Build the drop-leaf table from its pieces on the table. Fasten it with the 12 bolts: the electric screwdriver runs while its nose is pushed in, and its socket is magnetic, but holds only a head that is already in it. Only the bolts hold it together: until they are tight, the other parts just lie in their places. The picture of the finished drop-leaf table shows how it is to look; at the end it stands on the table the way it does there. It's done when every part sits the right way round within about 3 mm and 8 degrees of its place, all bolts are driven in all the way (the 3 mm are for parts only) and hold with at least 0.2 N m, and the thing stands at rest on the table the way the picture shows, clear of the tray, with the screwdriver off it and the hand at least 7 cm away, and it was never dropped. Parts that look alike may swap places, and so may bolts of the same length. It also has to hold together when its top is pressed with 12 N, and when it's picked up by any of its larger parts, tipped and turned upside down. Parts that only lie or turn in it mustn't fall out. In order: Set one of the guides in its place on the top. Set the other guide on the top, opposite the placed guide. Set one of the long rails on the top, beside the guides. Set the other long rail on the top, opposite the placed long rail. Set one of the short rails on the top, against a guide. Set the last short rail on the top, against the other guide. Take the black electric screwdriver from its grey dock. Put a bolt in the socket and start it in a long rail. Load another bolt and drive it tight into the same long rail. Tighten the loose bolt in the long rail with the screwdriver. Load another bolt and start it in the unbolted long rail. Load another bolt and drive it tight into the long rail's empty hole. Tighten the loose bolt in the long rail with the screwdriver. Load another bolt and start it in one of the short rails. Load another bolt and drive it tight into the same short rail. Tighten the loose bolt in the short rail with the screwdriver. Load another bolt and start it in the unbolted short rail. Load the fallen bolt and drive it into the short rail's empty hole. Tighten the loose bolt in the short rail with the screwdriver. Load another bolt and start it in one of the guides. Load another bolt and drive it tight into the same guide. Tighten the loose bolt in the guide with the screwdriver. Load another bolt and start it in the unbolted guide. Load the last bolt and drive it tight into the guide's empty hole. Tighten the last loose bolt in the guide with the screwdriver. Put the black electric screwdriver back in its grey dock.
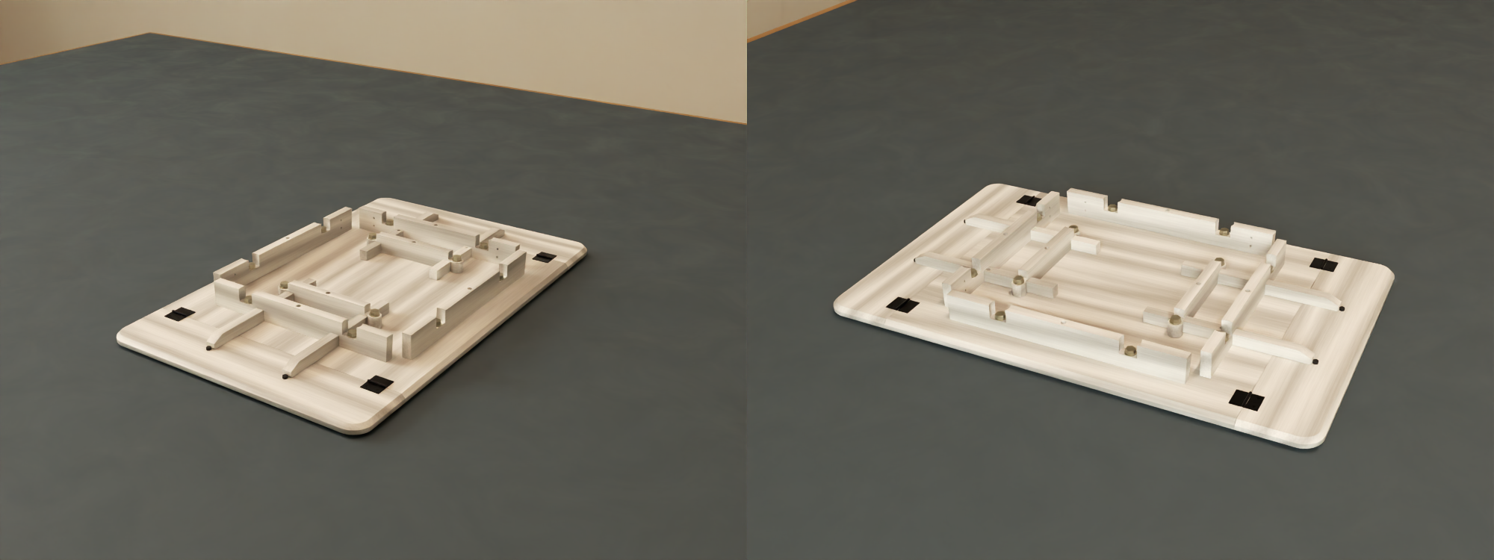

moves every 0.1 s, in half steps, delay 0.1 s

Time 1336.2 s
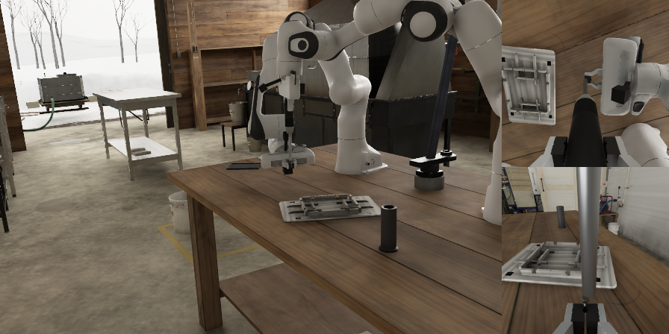C514 R533608668512513402401499488002e548490753 L533557668494600499489501599032e630489595

hold
hold
L500498500501500498500
hold
hold
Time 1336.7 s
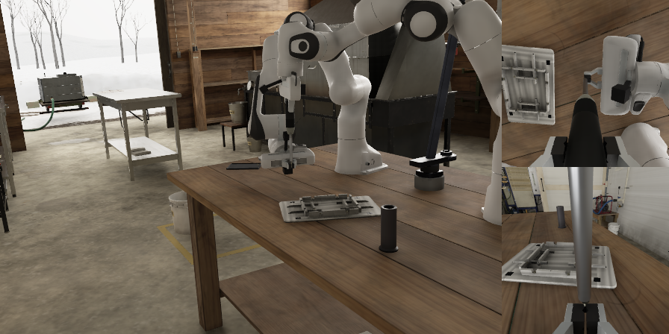C514 R533608668512513402401499488002e548490753 L533558668495600499489500599032e630489595

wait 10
L499498497
hold
L498498499
hold
L500498500
hold
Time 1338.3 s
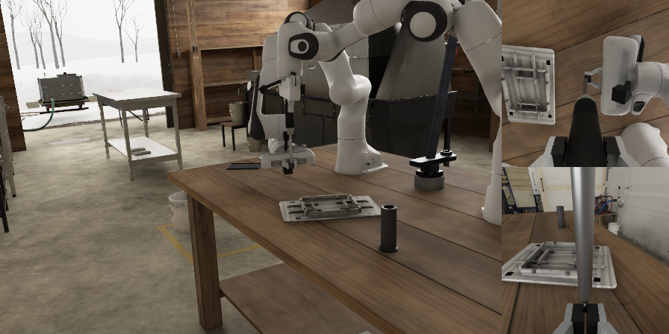C514 R533608668512513402401499488002e548490753 L533558668495600499489501599032e630489595

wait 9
L500504500
L500510500
L500516500
L500516500
L500516500
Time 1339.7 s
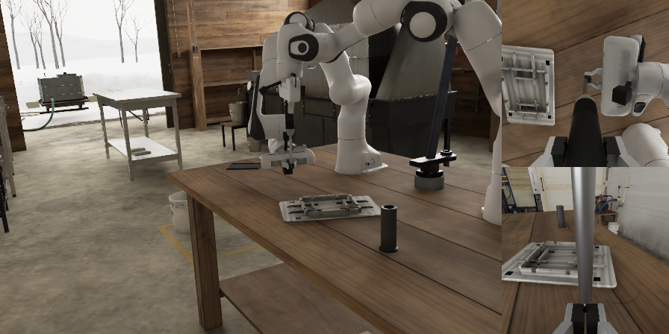C514 R533608668512513402401499488002e548490753 L533559668495600499489500599032e630490595

R501496498
hold
hold
L500502500
L501494498
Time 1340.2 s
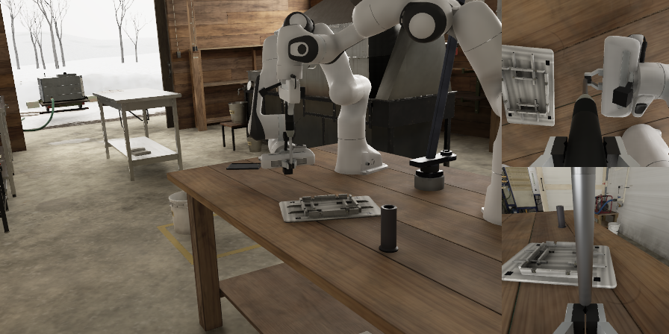C514 R533608667512513402401499488001e548490753 L533560668495600499489501599032e629490595

hold
hold
hold
L500498500
hold
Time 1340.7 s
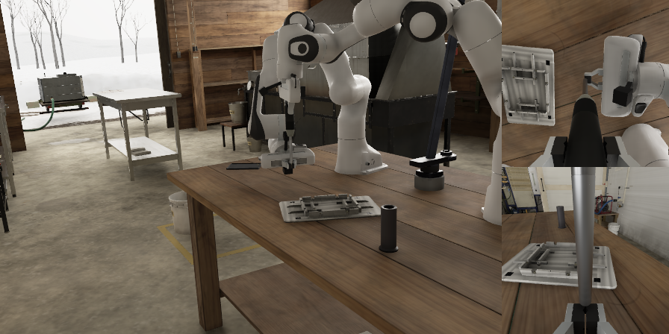C514 R533607667512513402401499488001e548489753 L533560668495600499489500599032e629490595

hold
hold
hold
hold
hold
hold
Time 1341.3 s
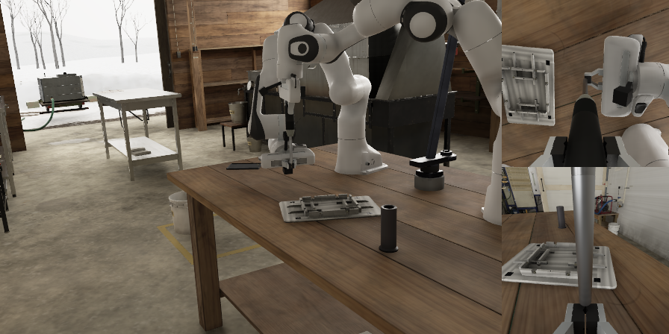C514 R533607667512513402401499488001e548489753 L533560668495600499489500599032e629490595

hold
hold
hold
hold
hold
hold
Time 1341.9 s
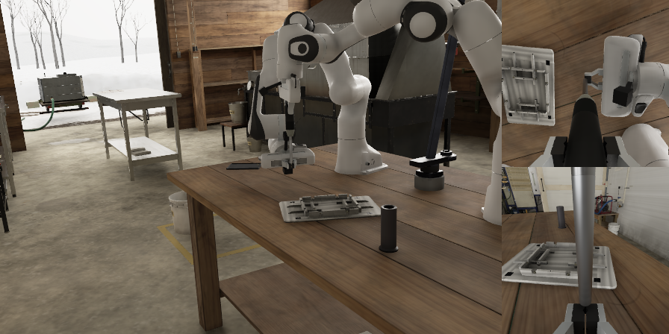C514 R533607667512513402401499488001e548489753 L533560668495600499489500599032e629490595

hold
hold
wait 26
R500500500500500500514
R500500500500500500512
hold
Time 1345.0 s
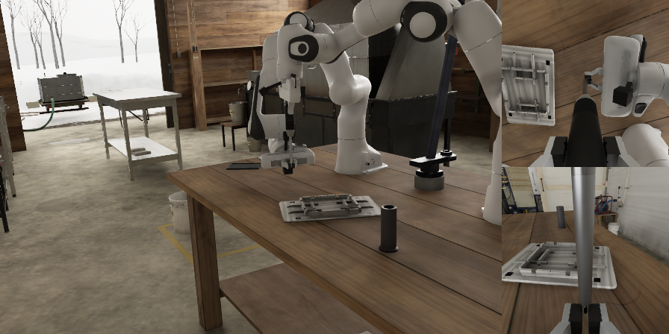C514 R533607667512513402401499488013e548489753 L533560668495600499489500599032e629490595

hold
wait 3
R499500502 L500494500
R498500506 L500488500
R497498514 L499478502
R497498525 L501474503
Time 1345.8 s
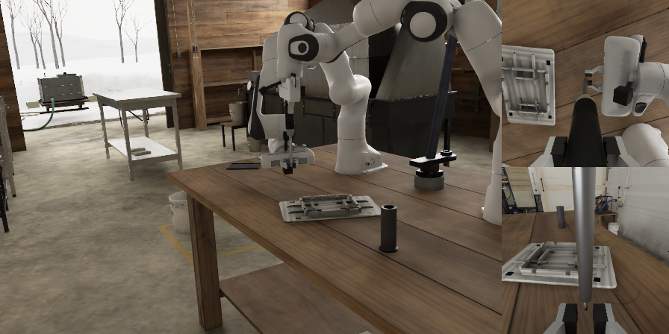C514 R533608668512513402401499488014e548489753 L533559668495600499489500599032e630489595

R494498538504500500500 L499474502
R489500553509500499503e529480509 L500478500
R483500568516498497500 L501486498
R481504580525498496500 L501494498
R476510589533500497495 L505500491
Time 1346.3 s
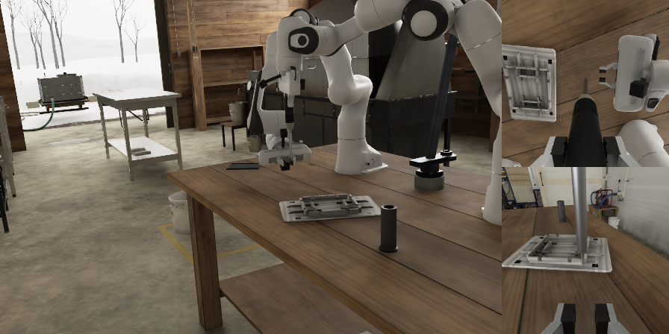C514 R531607680512519403401501488017e554485755 L533553668495600499489500599032e631489595

R473514597538500495500 L514506484
R471512600541500494500 L529510468
R471512602542500496500 L543516454
R471512600542500496500 L554522441
R470512600542502496500 L563526434
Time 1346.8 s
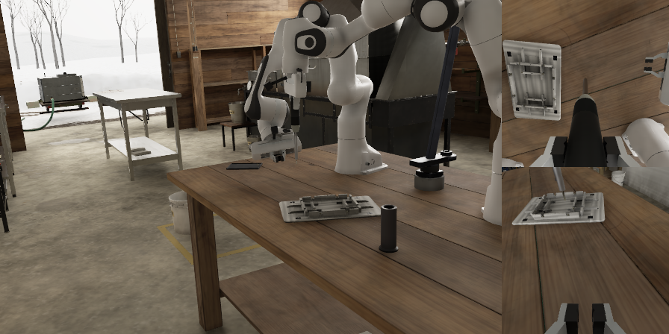C514 R524610705514549414401509489012e566477749 L539556662494600499489500599032e637483591

R469512602542502496500 L564526430
R470514604542502496500 L566526431
R471514602544502497500 L566526431
R471512602544504497500 L564526430
R473510603543504499500 L562526431498500499500
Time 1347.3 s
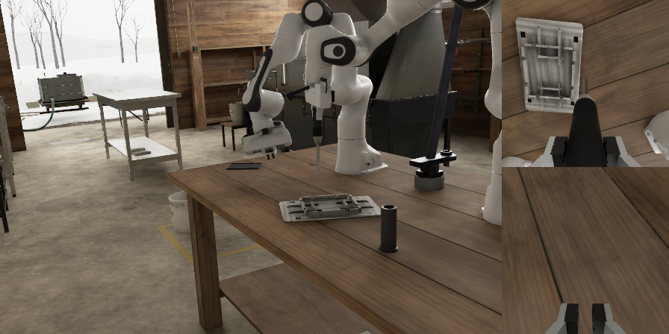C514 R516614733515577438401516496012e570475748 L556563644494600500489500599032e656473585

R470510604543504499500 L558530436
R471512602543504499500 L547532447
R469512602543504499500e488508521 L535534462
R470512600542504501500 L519534477
R471514596540504502500 L508532490
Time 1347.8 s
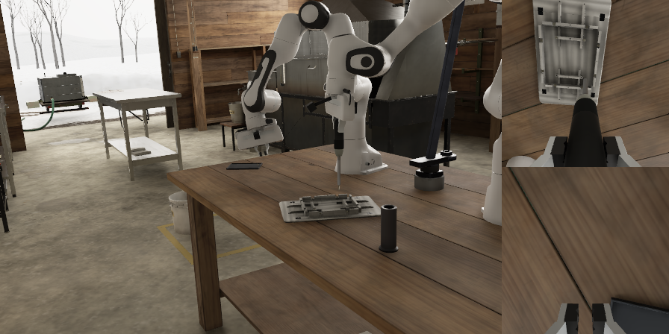C514 R509617760515594470402518507012e569476751 L569572629494600499489500599032e670469584

R476520581534504500500 L503524497
R479524563528502500500 L502512501
R486530538519500501500 L500506500
R493532519510500502500
R497528508 L500498500
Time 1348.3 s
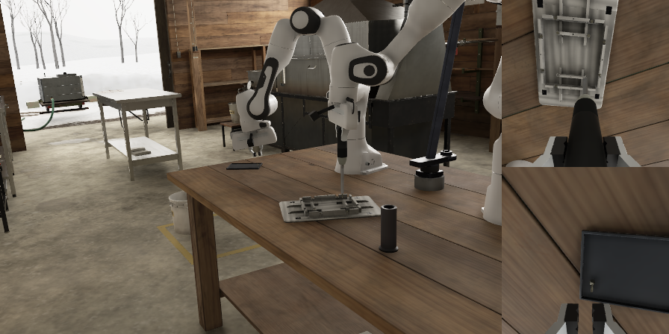C514 R503622779515599496402515515012e562480756 L571578627495600499489500599032e668469584

R499518502
R500508500
hold
hold
hold
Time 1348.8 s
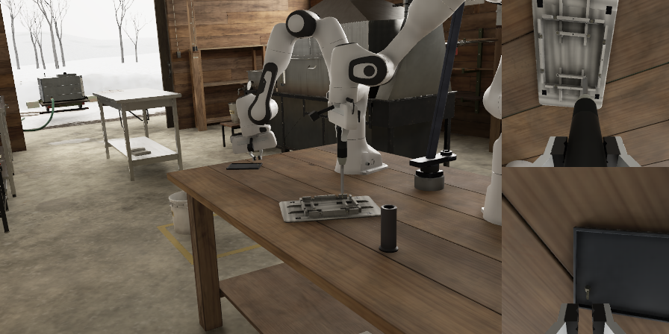C514 R503626780514599497402515515012e559483757 L571578627495600499489500599032e668469584

hold
hold
hold
hold
hold
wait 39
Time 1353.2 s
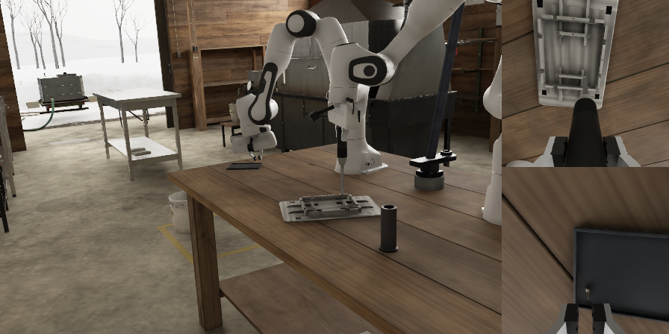C514 R503626780514599497402515515012e559483757 L571578627495600499489500599032e668469584

hold
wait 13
L500500500
L501504498
L503508499
hold
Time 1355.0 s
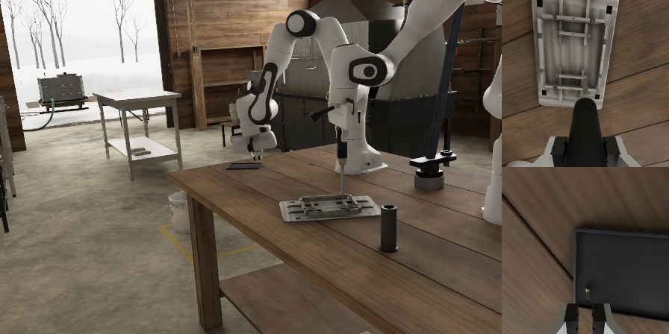C514 R503626780514599497402515515012e559483757 L571579627495600499489500599032e667469584

L500500500
hold
hold
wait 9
L500500500
L500504500
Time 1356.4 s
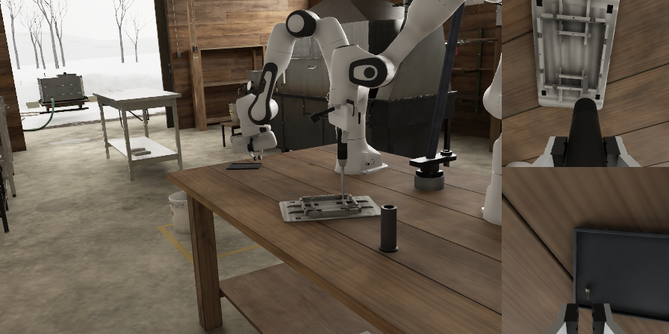C514 R503626780514599497402515515012e559483757 L571579627495600499489500599032e667470584

L500506500
L500506500
L500504500
L500506500
L500506500
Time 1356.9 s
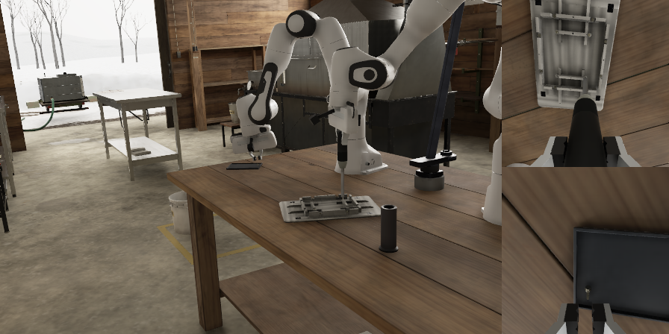C514 R503626780514599497402515515012e559483757 L571581627495600499489501599032e666470584

L500504500
L500502500
L500502500
hold
hold
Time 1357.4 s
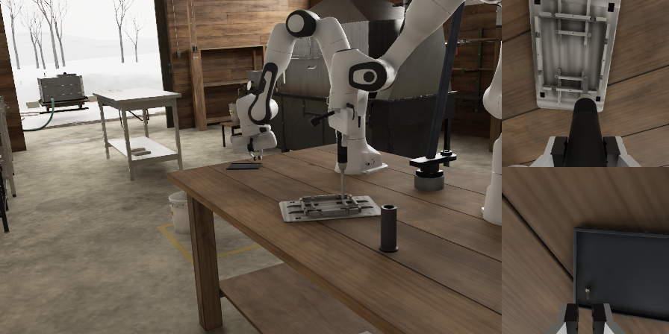C514 R503626780514599497402515515012e559483757 L571582627495600499489501599032e665470584

L500500500
hold
hold
hold
hold
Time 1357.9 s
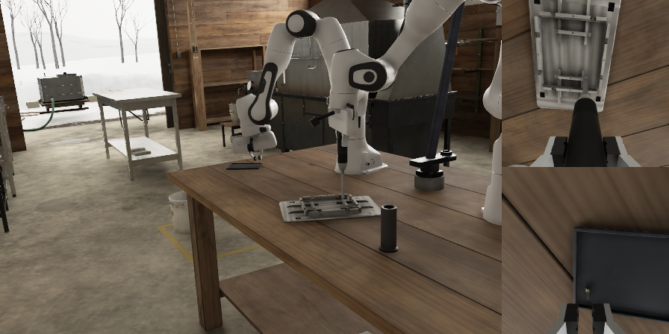C514 R503626780514599497402515515012e559483757 L571582627495600499489500599032e665470584

hold
hold
hold
hold
hold
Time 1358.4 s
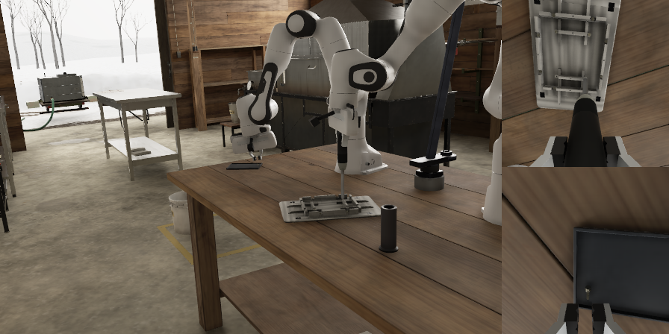C514 R503626780514599497402515515012e559483757 L571582627495600499489501599032e665470584

hold
hold
hold
hold
hold
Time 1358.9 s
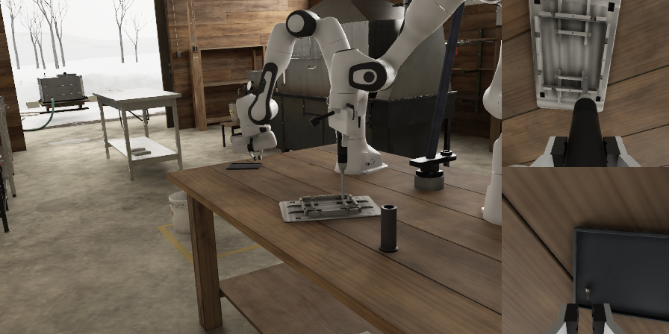C514 R503626780514599497402515515012e559483757 L571582627495600499489501599032e665470584

hold
hold
hold
hold
hold
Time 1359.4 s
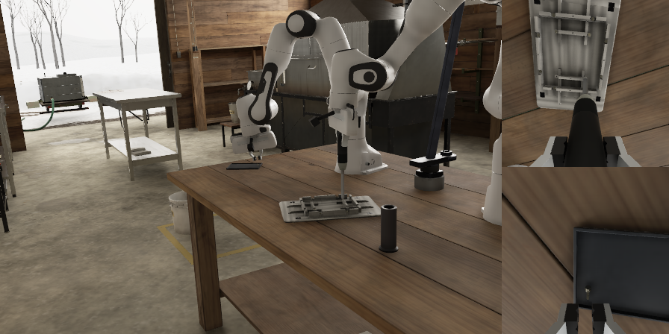C514 R503626780514599497402515515012e559483757 L571582627495600499489501599032e665470584

hold
hold
hold
hold
hold
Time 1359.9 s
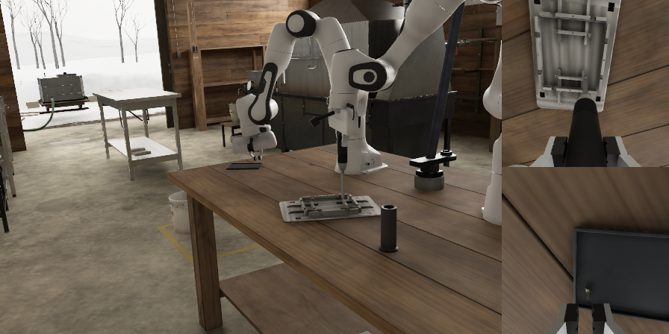C514 R503626780514599497402515515012e559483757 L571582627495600499489501599032e665470584

hold
hold
hold
hold
hold
hold
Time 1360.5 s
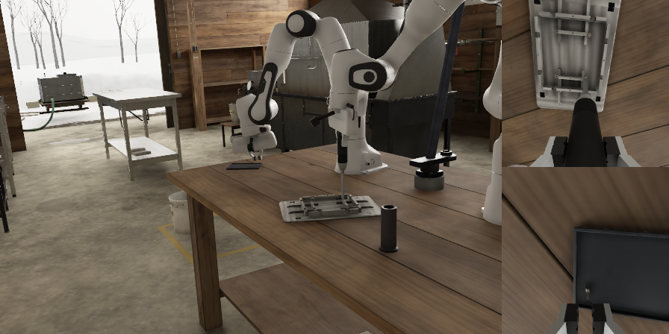C514 R503626780514599497402515515012e559483757 L571582627495600499489501599032e665470584

hold
hold
hold
hold
hold
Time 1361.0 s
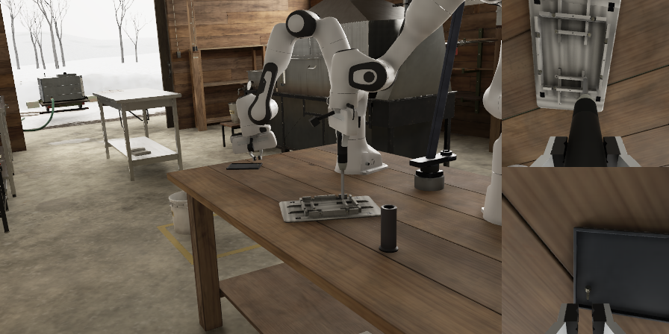C514 R503626780514599497402515515012e559483757 L571582627495600499489501599032e665470584

hold
hold
hold
hold
hold
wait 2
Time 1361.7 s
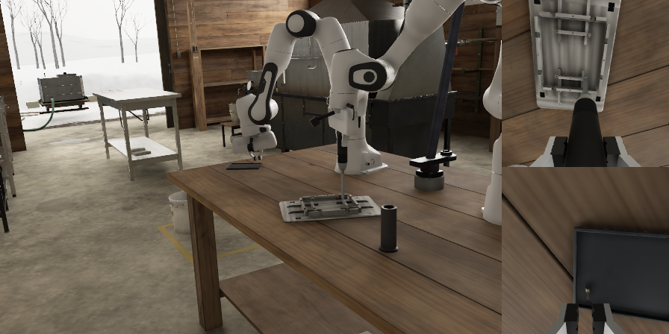C514 R503626780514599497402515515012e559483757 L571582627495600499489500599032e665470584

hold
hold
hold
hold
hold
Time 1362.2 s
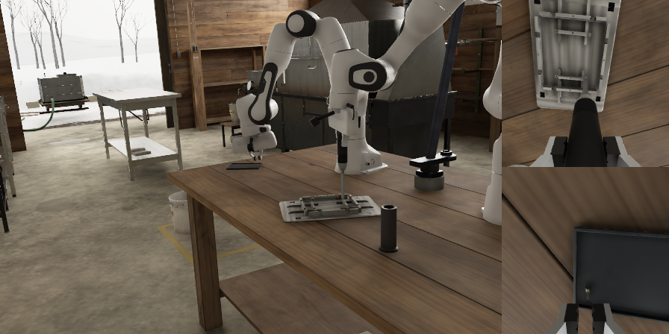C514 R503626780514599497402515515012e559483757 L571582627495600499489501599032e665470583

hold
hold
hold
hold
hold
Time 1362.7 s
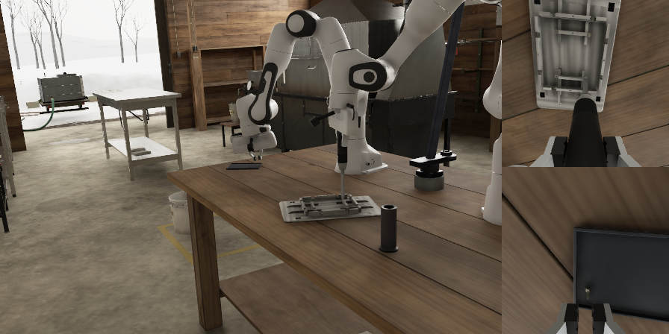C514 R503626780514599497402515515012e559483757 L571582627495600499489500599032e665470584

hold
hold
hold
hold
hold
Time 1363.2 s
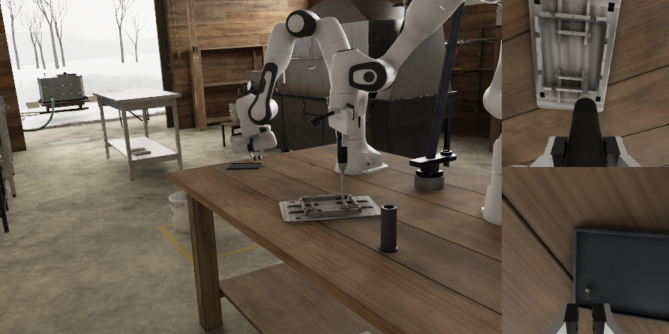C514 R503626780514599497402515515012e559483757 L571582627495600499489500599032e665470584

hold
hold
hold
hold
hold
